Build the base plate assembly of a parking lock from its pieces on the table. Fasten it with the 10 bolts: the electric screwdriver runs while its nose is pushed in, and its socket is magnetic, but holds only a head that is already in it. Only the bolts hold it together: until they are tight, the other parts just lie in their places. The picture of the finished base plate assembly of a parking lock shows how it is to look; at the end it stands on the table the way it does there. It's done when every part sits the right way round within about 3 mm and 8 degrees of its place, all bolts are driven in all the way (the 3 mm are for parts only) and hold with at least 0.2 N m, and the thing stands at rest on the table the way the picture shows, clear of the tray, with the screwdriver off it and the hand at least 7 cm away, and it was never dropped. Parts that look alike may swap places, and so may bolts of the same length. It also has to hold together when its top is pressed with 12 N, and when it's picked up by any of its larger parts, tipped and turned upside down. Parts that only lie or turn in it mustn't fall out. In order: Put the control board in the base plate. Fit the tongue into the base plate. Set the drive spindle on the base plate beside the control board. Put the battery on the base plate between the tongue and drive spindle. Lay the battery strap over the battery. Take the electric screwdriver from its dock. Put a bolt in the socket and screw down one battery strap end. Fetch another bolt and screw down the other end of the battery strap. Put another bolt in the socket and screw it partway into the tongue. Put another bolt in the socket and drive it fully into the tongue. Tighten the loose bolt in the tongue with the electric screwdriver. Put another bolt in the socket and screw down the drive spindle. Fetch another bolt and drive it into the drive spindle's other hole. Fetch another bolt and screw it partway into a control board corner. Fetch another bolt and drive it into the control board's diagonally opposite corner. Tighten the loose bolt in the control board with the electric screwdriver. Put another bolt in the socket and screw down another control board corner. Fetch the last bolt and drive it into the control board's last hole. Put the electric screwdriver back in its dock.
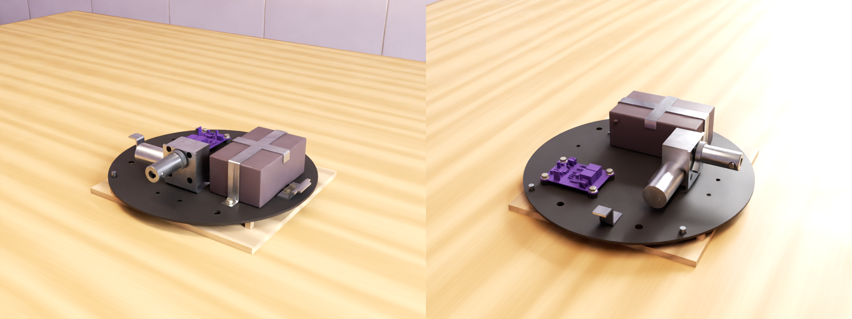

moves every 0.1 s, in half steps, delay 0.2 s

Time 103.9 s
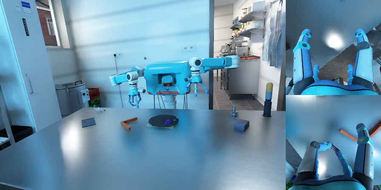C514 R481594545499600499408498462019t500484622i575500622m500517622r425500622e440552604 L591580535499600501405499532126t500573623i573500623m500427623r427500623e661533553

R554498452499444499500
R554498455499446499500
R554496455499446501500
R551500455499446501500
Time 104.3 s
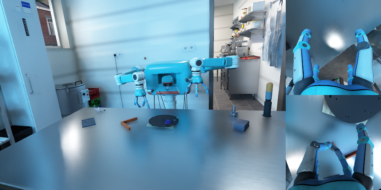C514 R493594535499600499431499427019t500484622i575500622m500517622r425500622e453550595 L591580535499600501405499532126t500573623i573500623m500427623r427500623e661533553

R548510461499452501500
R537524469499462501500
R523540480499476499500
R511550492499490499500
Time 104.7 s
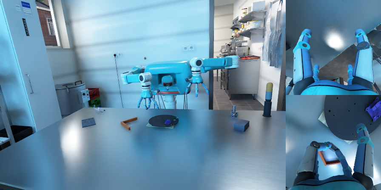C514 R503597526499600498461498408019t500484622i575500622m500517622r425500622e467548589 L591580535499600501405499532126t500573623i573500623m500427623r427500623e661533553

R503554500
R501550501
R501540501
R499524501
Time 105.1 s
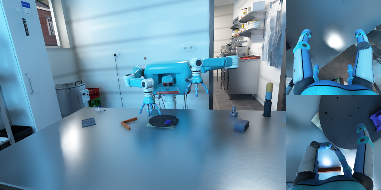C514 R505610525500600498465498406019t500484622i575500622m500517622r425500622e470554589 L591580535499600501405499532126t500573623i573500623m500427623r427500623e661533553

R499510501
hold
hold
L501498501
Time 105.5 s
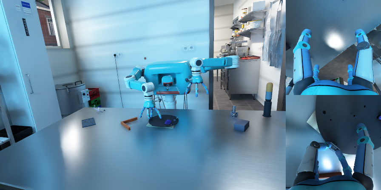C514 R504613525500600498465498406019t500484622i575500622m500517622r425500622e470556589 L591580535499600501405499532126t500573623i573500623m500427623r427500623e661533553

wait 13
R500488503
R500474503
R501454501
R500434500
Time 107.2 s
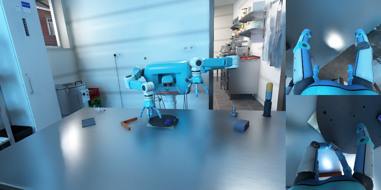C514 R504609525500600498465498406019t500484622i575500622m500517622r425500622e470555589 L591580535499600501405499532126t500573623i573500623m500427623r427500623e661533553

R500428500
R499436504503504500500
R497468506503506500500
R500516503501504499500
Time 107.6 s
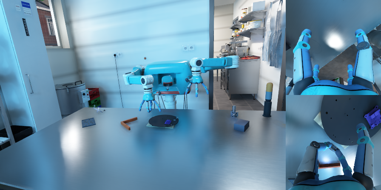C514 R504596525500600498463498407019t500484622i575500622m500517622r425500622e469548588 L591580535499600501405499532126t500573623i573500623m500427623r427500623e661533553

R501546501
R500554503
R500548503
R501536501e503528503
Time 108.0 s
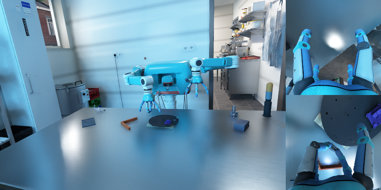C514 R504606525500600499462499407019t500484622i575500622m500517622r425500622e469552589 L591580535499600501405499532126t500573623i573500623m500427623r427500623e661533553

R501522501 Le500494500
Re500510500
Le500496500
Re496508499
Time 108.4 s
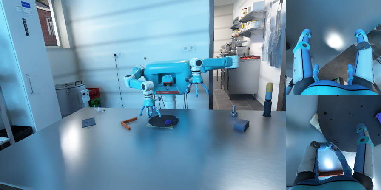C514 R504611526500600499463499407019t500484622i575500622m500517622r425500622e470555589 L591580535499600501405499532126t500573623i573500623m500427623r427500623e661532553

Le499494501
hold
hold
hold
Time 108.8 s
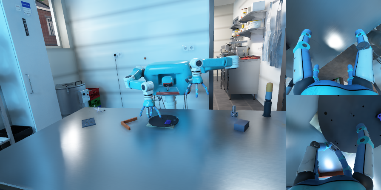C514 R504610525500600499462499407019t500484622i575500622m500517622r425500622e469556589 L591580535499600501405499532126t500573623i573500623m500427623r427500623e661532554

R501500501
hold
hold
hold
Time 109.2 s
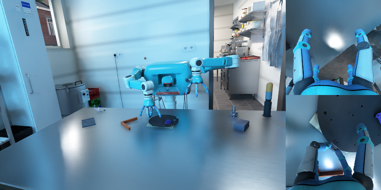C514 R504610525500600499463499407019t500484622i575500622m500517622r425500622e470556589 L591580535499600501405499532126t500573623i573500623m500427623r427500623e661532554

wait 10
Rt500509496m500487494
R503496503499500501500t500507497m500490495
R506498503494500503500t500505498m500492496
R504500501t500504498m500493497r499500500
R501502501i502500499m500494497r498500499
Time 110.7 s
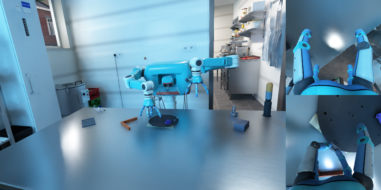C514 R505610525499600497463497407019t500484622i575500622m500517622r425500622e469556589 L591580535499600501405499532126t500573623i573500623m500427623r427500623e661532554

R501502501t500503499i504500498m500495498r497500498
R501502501i505500497m500496498r496500498
R501502501i505500497r495500497
Ri505500497r495500497
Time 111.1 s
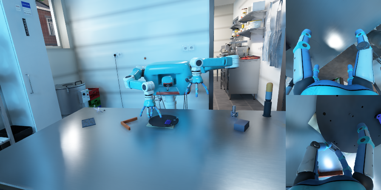C514 R505612525499600497463496407019t500484623i579500620m500517622r421500620e469557589 L591580535499600501405499532126t500573623i573500623m500427623r427500623e661532554

Rt500502499i504500498m500497499r496500498
R499498501i504500498r496500498
hold
Ri502500499r498500499
